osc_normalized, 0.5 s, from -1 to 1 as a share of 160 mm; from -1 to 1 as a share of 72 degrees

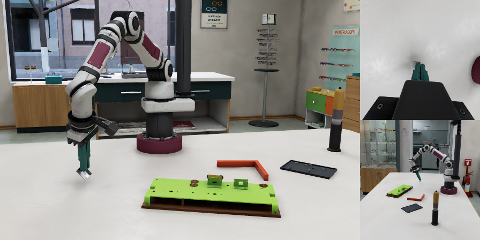R 315 -263 54, -42 -1 -91, -75 57 34, 1. Camera 1318 -231 385, -95 22 -20, 23 97 1

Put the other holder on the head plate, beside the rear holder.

[0.070, 0.189, 0.089, -0.440, 0.077, 0.135, 1.00]
